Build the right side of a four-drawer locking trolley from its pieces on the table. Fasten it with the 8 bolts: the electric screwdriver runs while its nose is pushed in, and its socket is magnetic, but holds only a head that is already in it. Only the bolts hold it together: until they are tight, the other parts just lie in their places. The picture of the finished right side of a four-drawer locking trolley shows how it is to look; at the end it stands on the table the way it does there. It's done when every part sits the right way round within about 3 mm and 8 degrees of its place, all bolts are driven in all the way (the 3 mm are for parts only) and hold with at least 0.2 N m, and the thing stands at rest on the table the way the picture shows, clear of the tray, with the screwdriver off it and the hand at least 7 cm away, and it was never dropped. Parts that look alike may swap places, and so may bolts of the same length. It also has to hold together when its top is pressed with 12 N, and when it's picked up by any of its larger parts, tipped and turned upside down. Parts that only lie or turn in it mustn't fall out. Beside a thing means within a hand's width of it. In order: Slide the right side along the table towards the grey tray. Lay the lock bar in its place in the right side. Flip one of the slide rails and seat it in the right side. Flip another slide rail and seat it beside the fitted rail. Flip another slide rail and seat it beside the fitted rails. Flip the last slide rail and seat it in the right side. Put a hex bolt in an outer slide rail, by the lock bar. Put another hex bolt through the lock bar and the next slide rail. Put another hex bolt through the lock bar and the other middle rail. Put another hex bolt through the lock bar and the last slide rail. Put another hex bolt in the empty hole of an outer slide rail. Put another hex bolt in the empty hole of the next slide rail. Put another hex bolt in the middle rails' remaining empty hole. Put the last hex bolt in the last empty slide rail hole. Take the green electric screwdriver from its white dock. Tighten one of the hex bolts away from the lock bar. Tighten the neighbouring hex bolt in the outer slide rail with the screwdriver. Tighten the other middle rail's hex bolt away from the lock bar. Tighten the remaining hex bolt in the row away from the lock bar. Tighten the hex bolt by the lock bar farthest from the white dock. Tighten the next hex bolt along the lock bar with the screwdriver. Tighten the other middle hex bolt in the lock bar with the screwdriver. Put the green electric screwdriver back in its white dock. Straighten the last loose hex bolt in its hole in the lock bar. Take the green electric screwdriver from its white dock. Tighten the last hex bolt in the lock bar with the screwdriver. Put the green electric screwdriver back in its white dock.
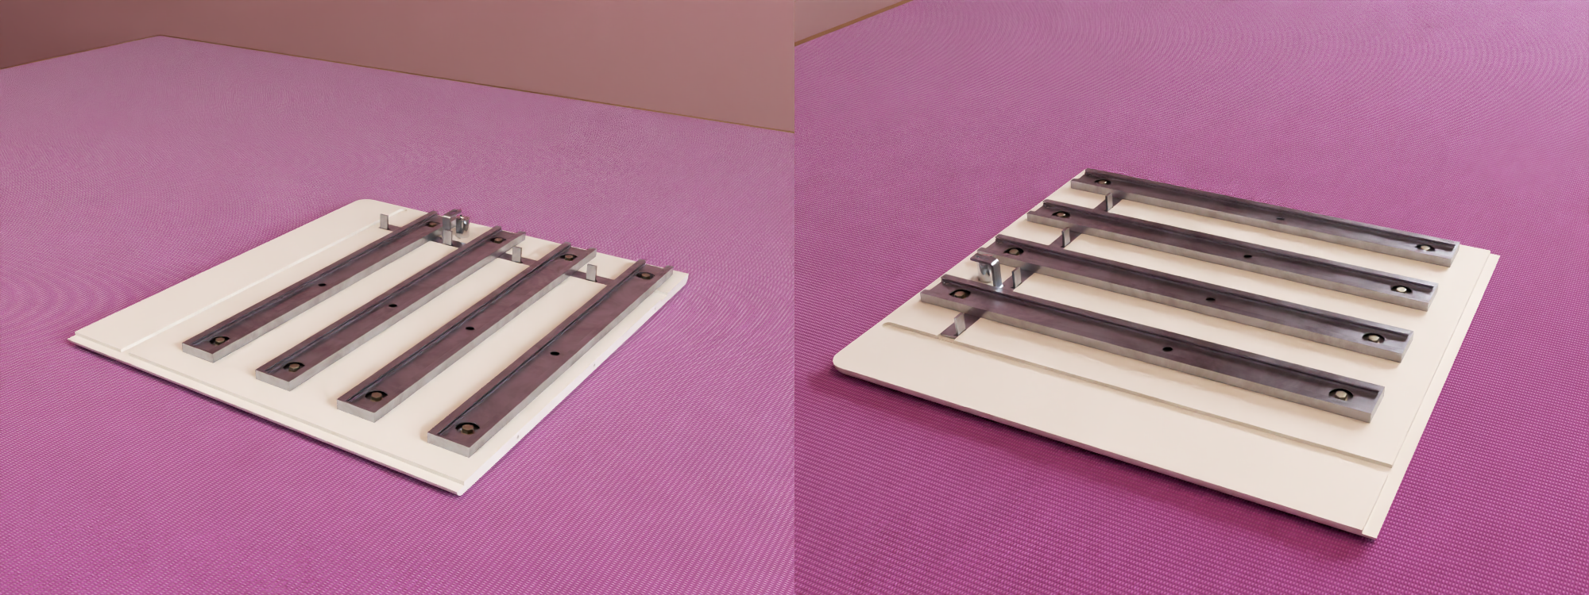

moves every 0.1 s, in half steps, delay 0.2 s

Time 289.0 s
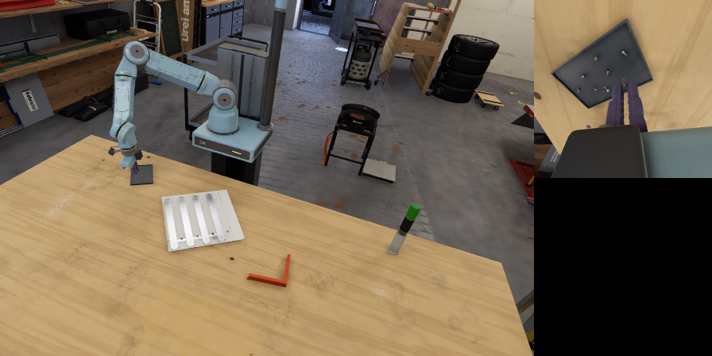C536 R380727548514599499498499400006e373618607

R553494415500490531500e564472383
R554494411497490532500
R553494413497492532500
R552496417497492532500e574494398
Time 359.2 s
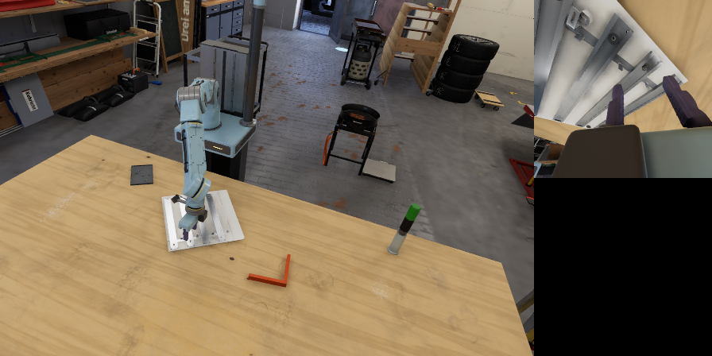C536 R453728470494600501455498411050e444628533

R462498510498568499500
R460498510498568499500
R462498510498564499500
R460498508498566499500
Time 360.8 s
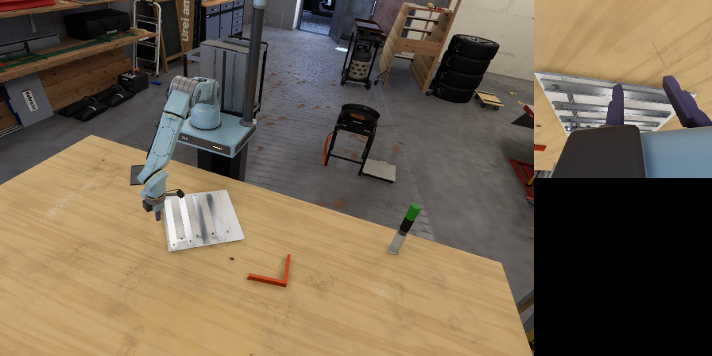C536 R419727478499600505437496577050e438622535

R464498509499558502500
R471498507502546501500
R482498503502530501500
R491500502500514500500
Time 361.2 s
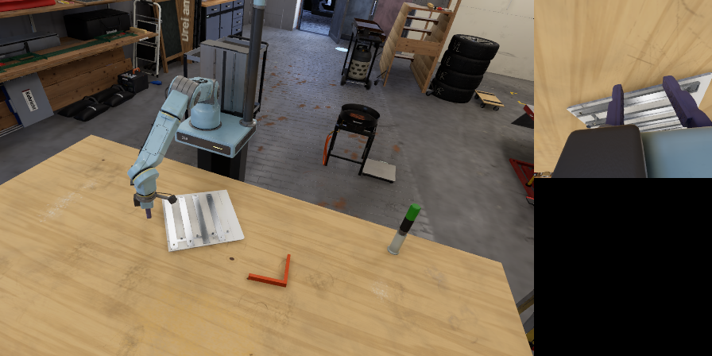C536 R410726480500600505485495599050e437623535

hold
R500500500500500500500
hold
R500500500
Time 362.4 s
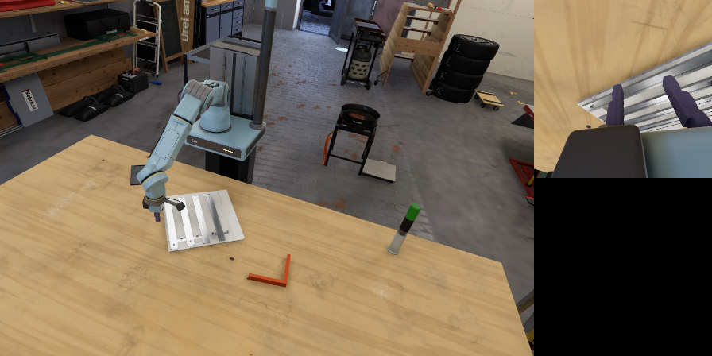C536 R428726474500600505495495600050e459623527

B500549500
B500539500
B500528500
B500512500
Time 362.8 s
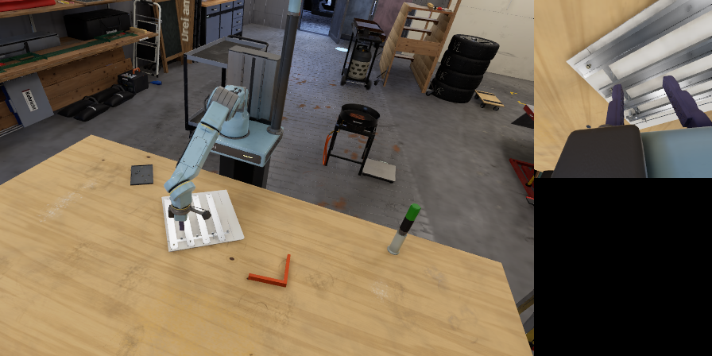C536 R450726466500600505494495600050e479623519

hold
hold
hold
hold
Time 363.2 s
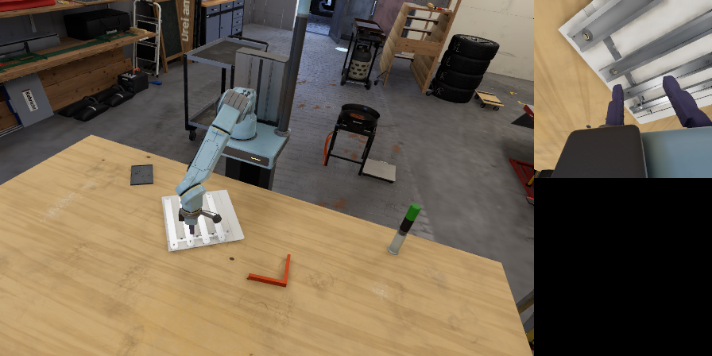C536 R454726464500600505495495600050e482623518

hold
hold
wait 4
R500504500
R498510501
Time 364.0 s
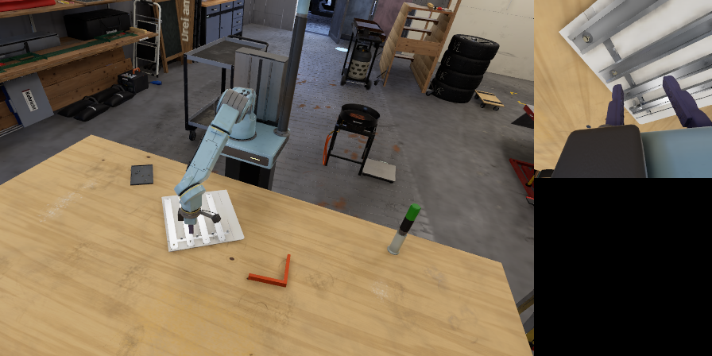C536 R454726464500600505495495600050e482623518

R495514503
R495516503
R498514501
hold
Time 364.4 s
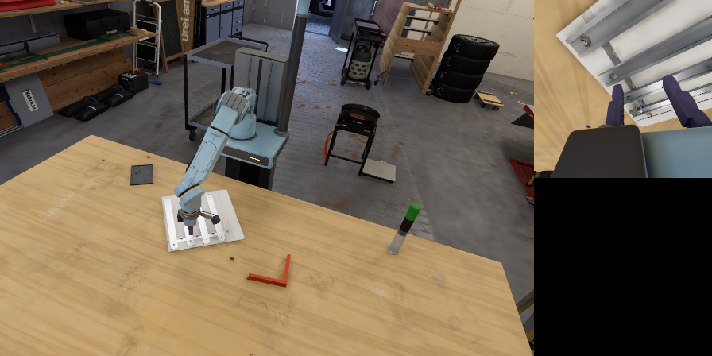C536 R453728465500600505495495600050e482625518

hold
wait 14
R500502500
R500508500
R500516500
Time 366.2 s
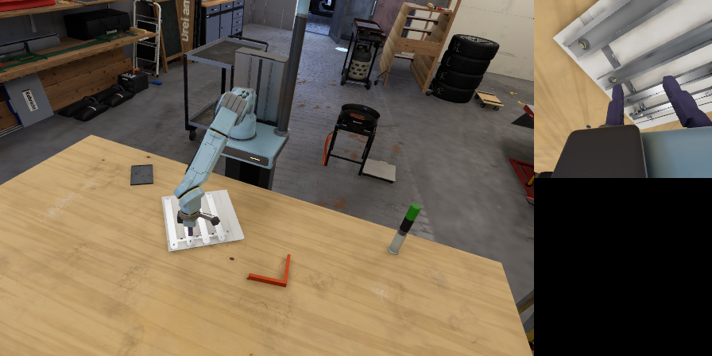C536 R453730465500600505495495600050e481626518

R499520502
R499518502500502500500
R500512500
R501508498
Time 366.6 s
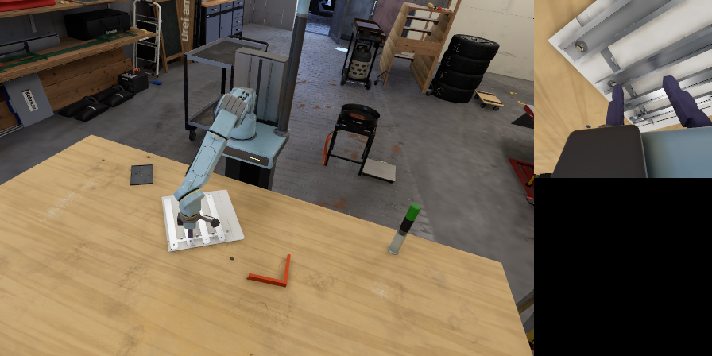C536 R453733465500600505495495600050e481628517

hold
R500502500
hold
hold
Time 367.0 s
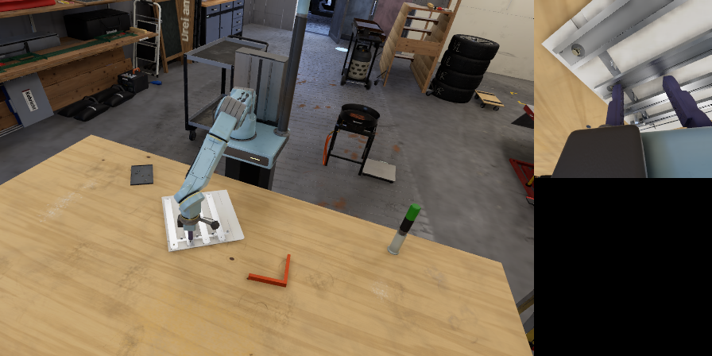C536 R453735465500600505495495600050e481629517

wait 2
R501502498
hold
R501502496
hold
R499502496
hold
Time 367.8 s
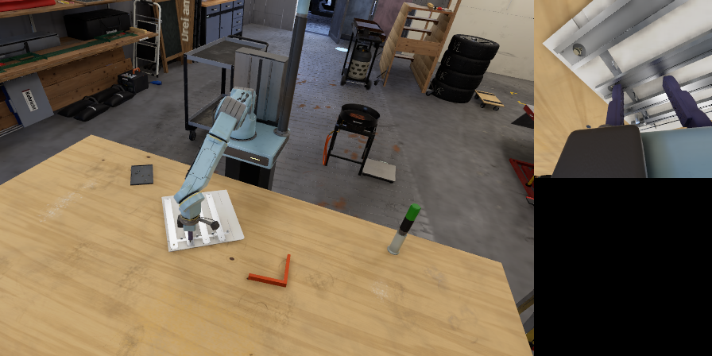C536 R453735464500600505495495600050e481630517

hold
R501502496
hold
R501502496
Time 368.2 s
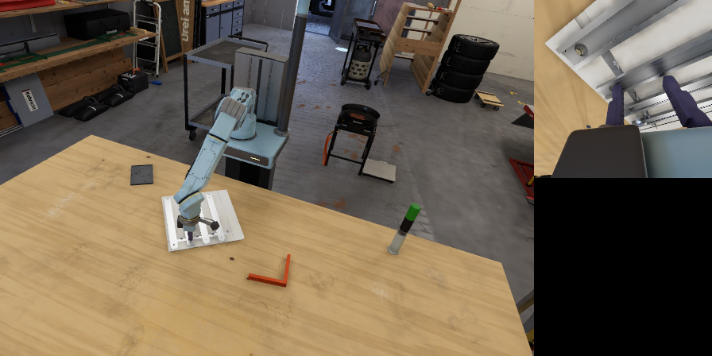C536 R453734464500600505495495600050e481630516

R501502496
R501502496
R501504496
R499502496
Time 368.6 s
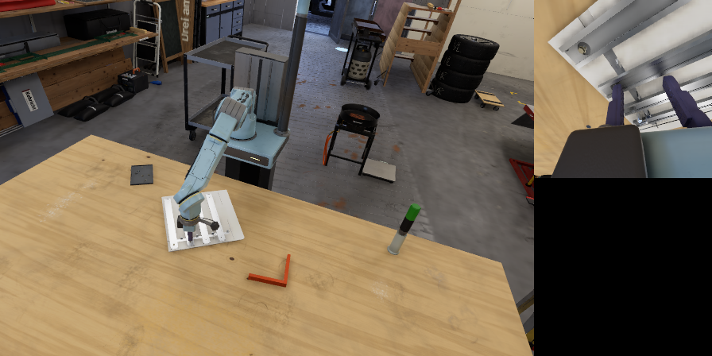C536 R453734463500600505495495600050e481630516

hold
R501502498504500501500
R501502498506500500500
R501502498512500501500
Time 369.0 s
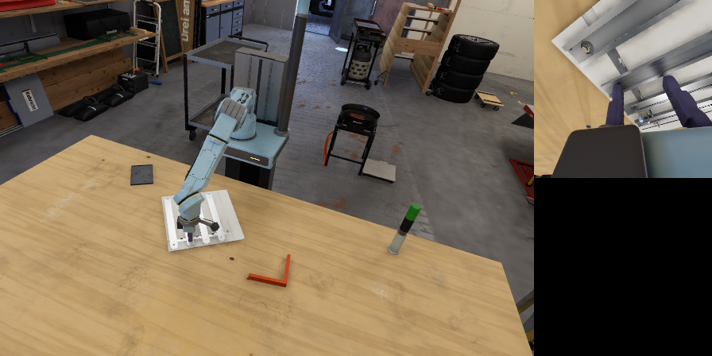C536 R453734463500600506495494600050e481631516

R499502498516500500500
R501502498518500501500
R499502498518500501500
R501500498518498501500
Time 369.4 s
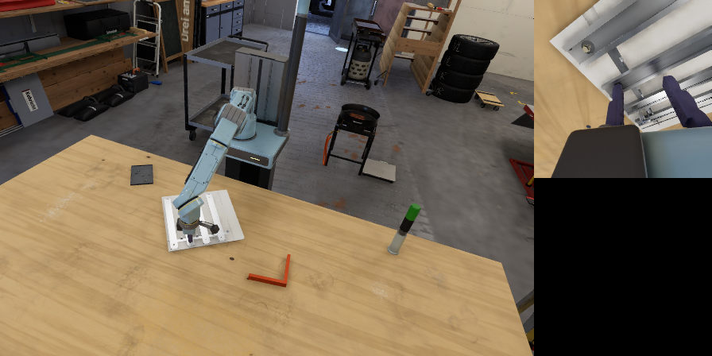C536 R453734462500599517496483598050e481637515

R501500498518500501500
R501502498518500501500
R500502500518500501500
R498502499504500501500
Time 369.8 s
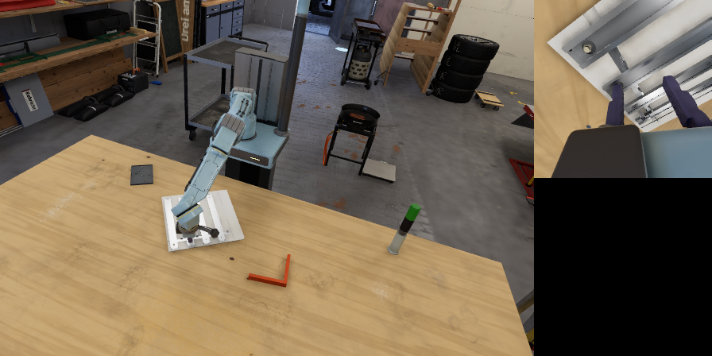C536 R454734462499595530495470595050e480647513

R498504499484500500500
R500504500471500498500
R500504500468500497500
R500504500469500498500
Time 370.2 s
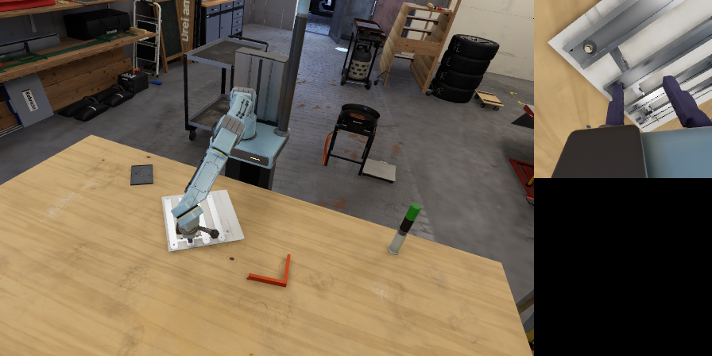C536 R453734461499597526495474597050e480646513

R500506500471500498500
R500504500479500500500
R499504502489500501500
R499502504496500499500
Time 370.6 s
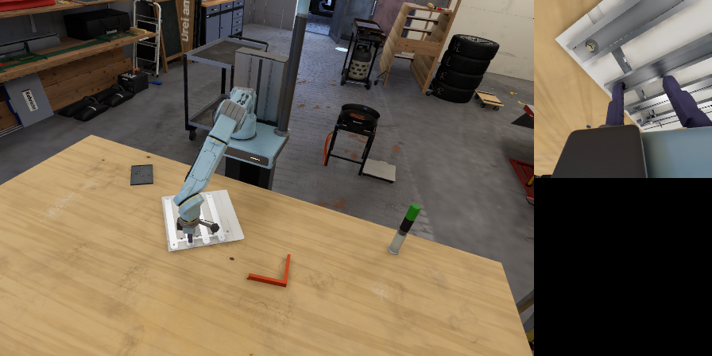C536 R453734461500600502495498600050e480630516

hold
R499502502
R501502502
R501502504
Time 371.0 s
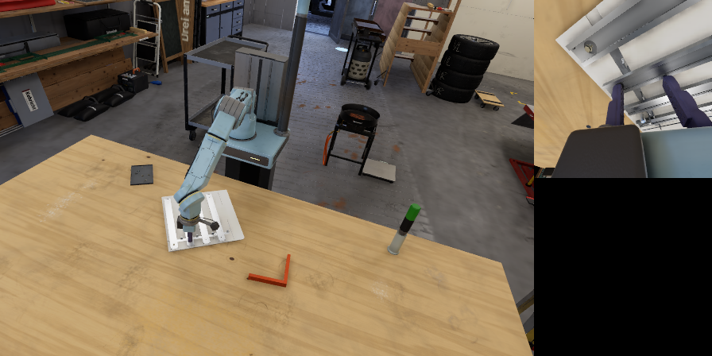C536 R453734462500600500495500600050e480629517

hold
hold
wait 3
Re494498500
R500500500
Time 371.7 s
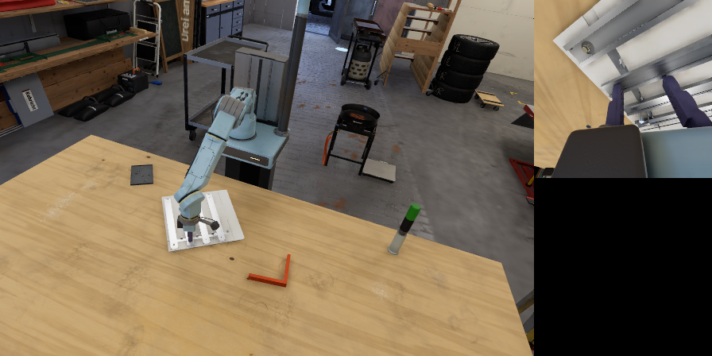C536 R453734463500600500495500600050e480629517

hold
R500500500
R500498500
hold
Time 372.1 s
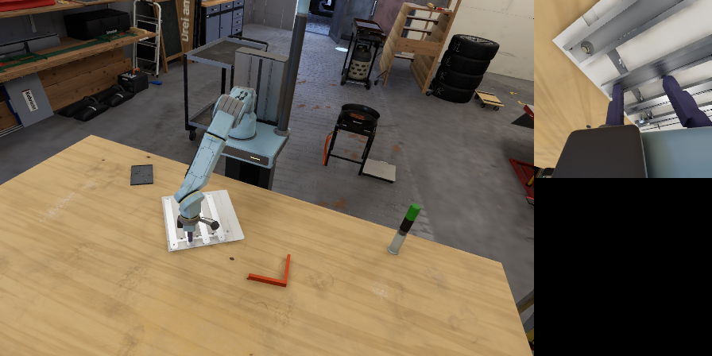C536 R453734463501600500495500600050e479628517

R501496498
R501494498
R500492500
R500488500
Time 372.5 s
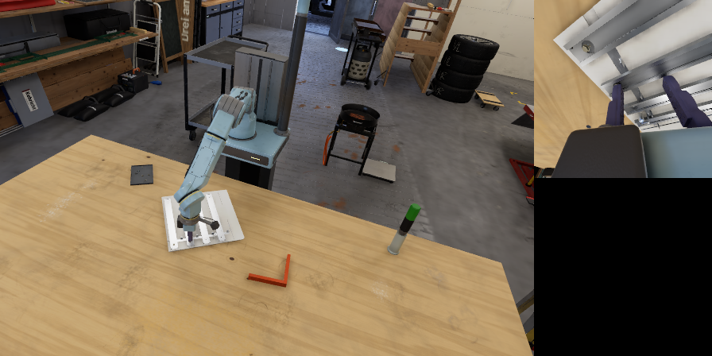C536 R453734462501600500495500600050e479628517

R502482501
R496482501
R480490498501500498500
R462496494500500494500
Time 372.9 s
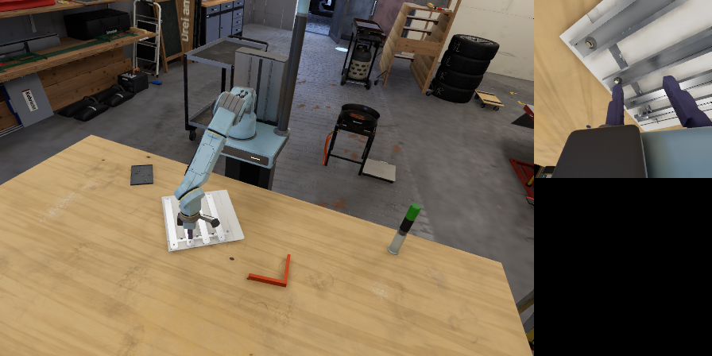C536 R453730463500600500495500600050e479625518

R446498491501500490500
R439498489501500490500
R450498492500500492500
R468498495500500494500
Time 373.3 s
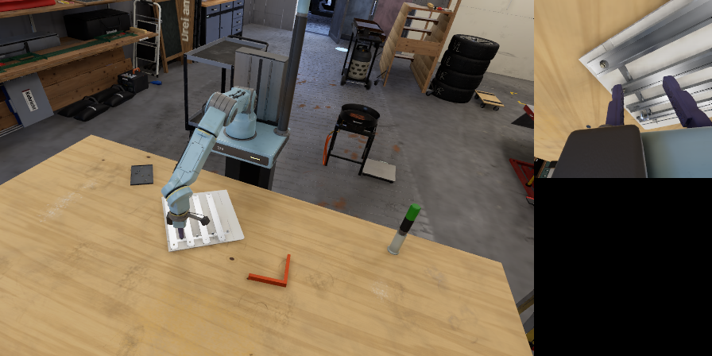C536 R444729461506600501495500600050e472627518

R486498498
hold
hold
hold
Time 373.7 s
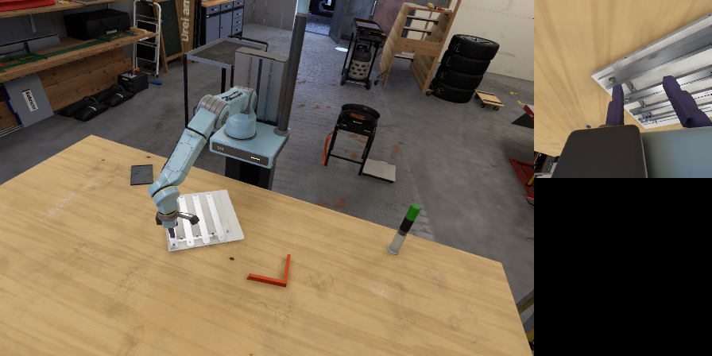C536 R438729460509600501495500600050e465631519

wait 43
R498496501
R495482505
R484474519500504500462
R466484547499510502500
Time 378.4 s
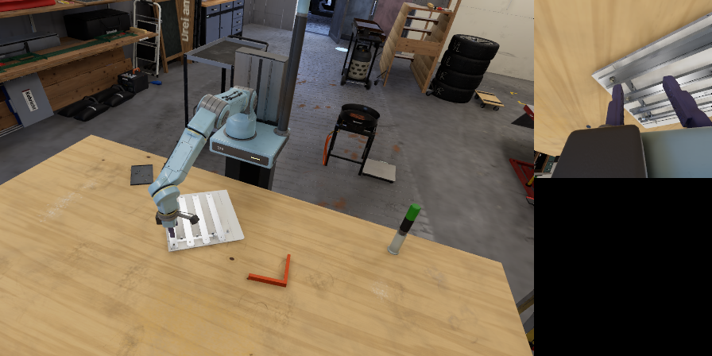C536 R438727461509600501495500600050e465629519

R449496571499514502500
R442500583499516502500
R442500583501516502500
R440500587502516501500
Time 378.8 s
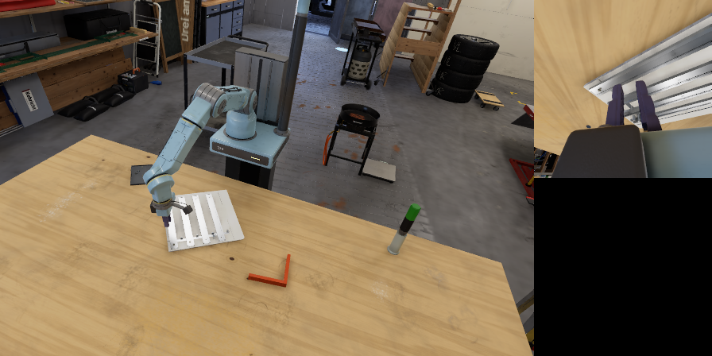C536 R430725472508600499503500600011e461622522

R440500587500516500500
R437502591501518502500
R437502586501516502500
R437502586501516502500
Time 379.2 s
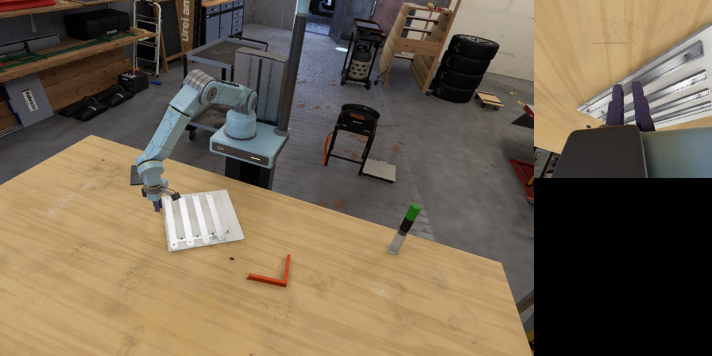C536 R415726494507600499518500598012e450613531

R439502587501516502500
R441502585500516500500
R440502587500518500500
R440504589501518502500
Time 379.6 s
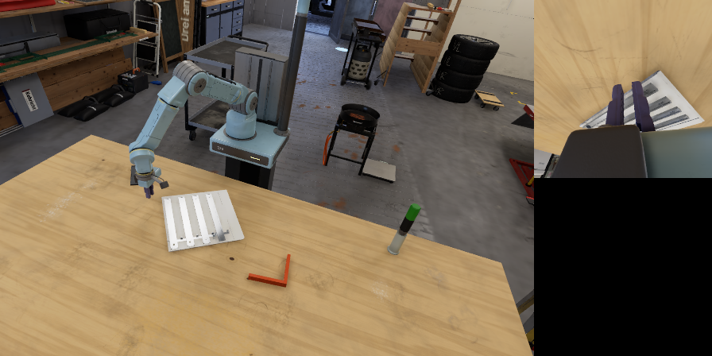C536 R401726512505600498529500596012e439609539

R441506585501516502500
R440504583501516502500
R442502583502516501500
R443502584502516501500
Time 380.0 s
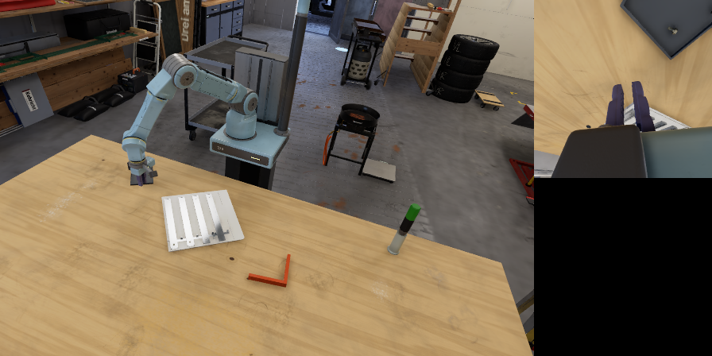C536 R388727532503600498542500591012e429608548

R440504587501518502500
R439504587499516502500
R439502587499516502500
R438502589501518502500
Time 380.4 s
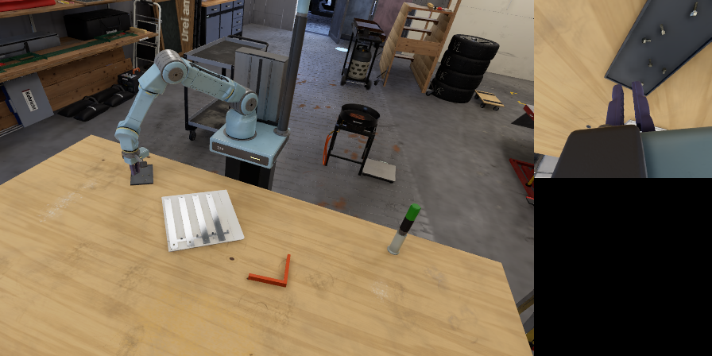C536 R375728550502600499553500585012e419608559

R439502587502516501500
R436500588502516501500
R439500585501516502500
R446502581501516502500
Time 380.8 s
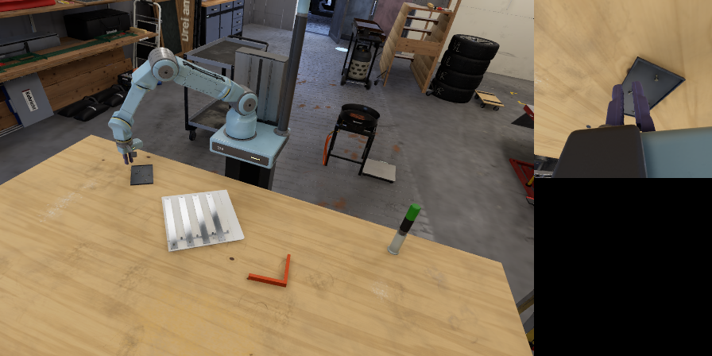C536 R361728570501600499563500578012e409611570

R451504573502514501500
R463502552500510500500
R478500533500506500500
R489500516
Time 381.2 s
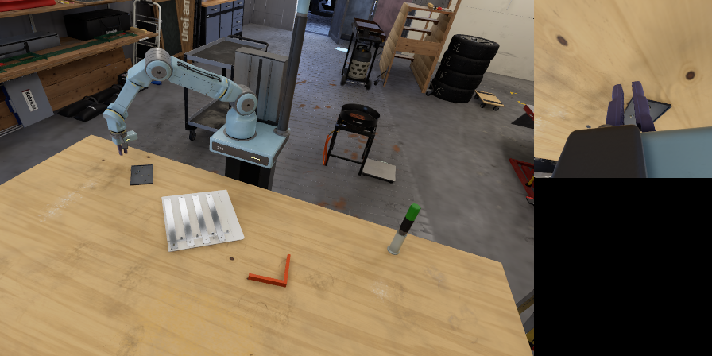C536 R351728585501600500571500571012e403615578

R497500503
hold
hold
B500501500
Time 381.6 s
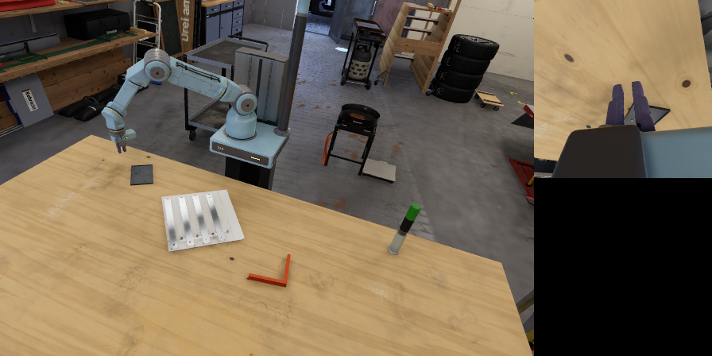C536 R349728587501600500571500570012e402616579

B500509500
B500524500
B500538500
B500544500
B500540500
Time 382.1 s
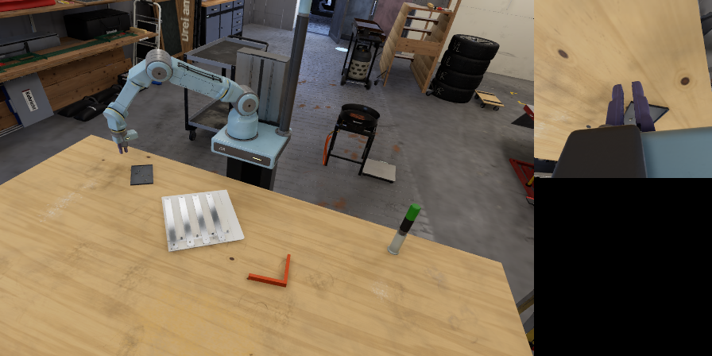C536 R355728585501600500571499570012e411616576

B500528500
B500512500
hold
hold
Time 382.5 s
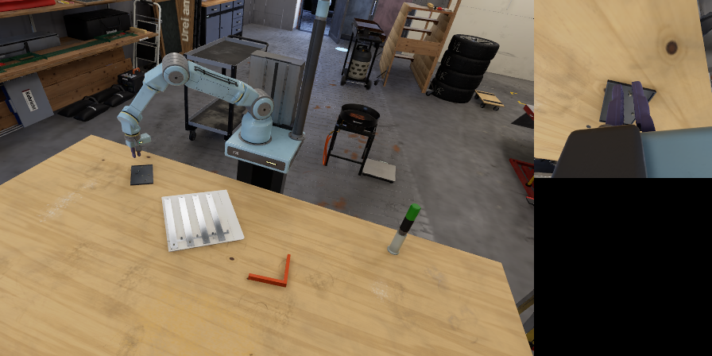C536 R370728579500600500571500570012e423616572

hold
hold
hold
hold
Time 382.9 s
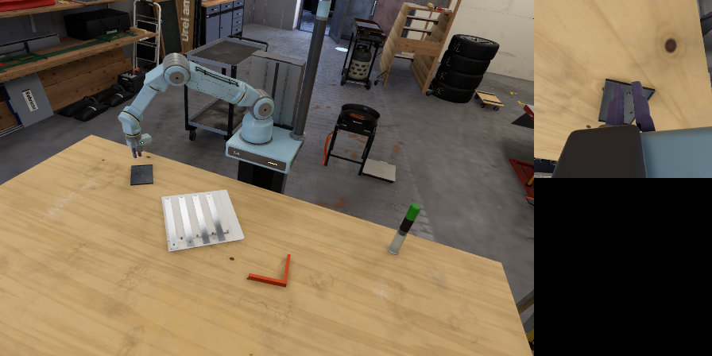C536 R369728580501600500571500570012e422616572

hold
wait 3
R500506500
R502516501
R502524499
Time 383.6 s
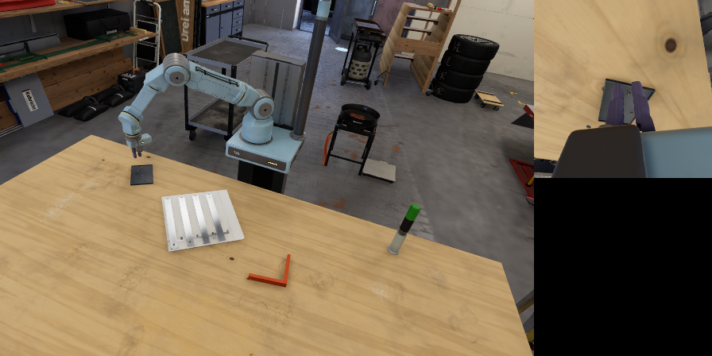C536 R369728580501600500571500570012e423616572

R502528499
R502520501
hold
hold
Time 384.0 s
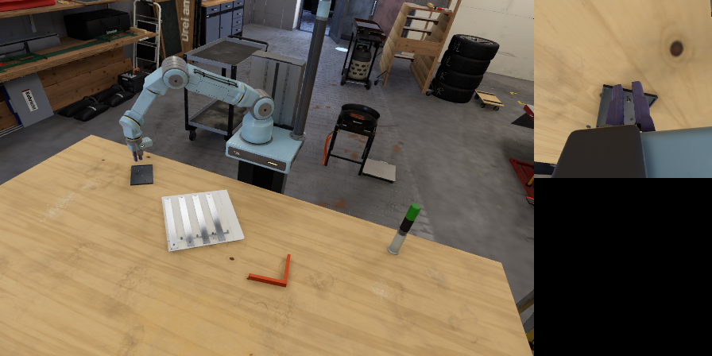C536 R370734580501600500571500570012e421619572

hold
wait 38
R500494500
R500482500
R499468498500496500500
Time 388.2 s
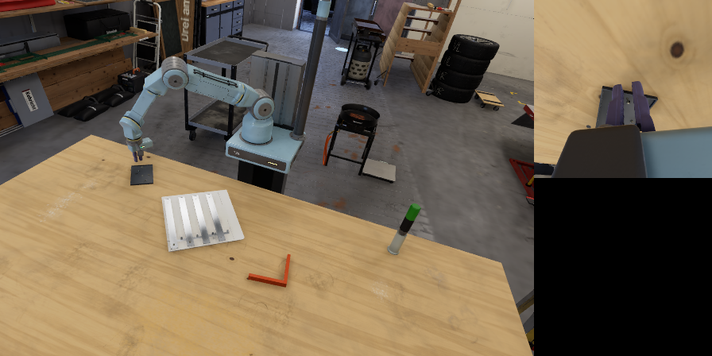C536 R370734580501600500571500570012e421619572

R499462498500492500500
R497482497500484500500
R491514493500476500500
R493536494500480500500
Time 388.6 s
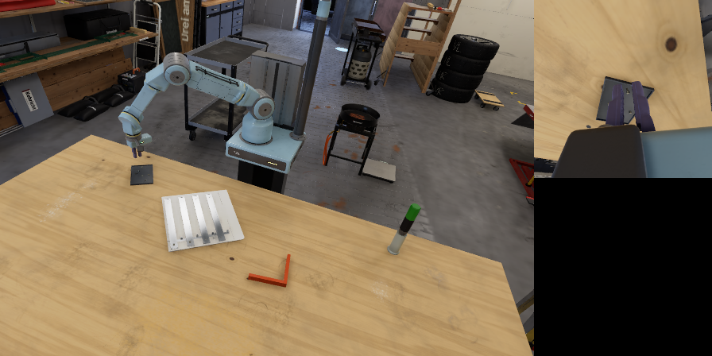C536 R370727579500600500568500573012e423615572

R497534495
R500522500
hold
hold
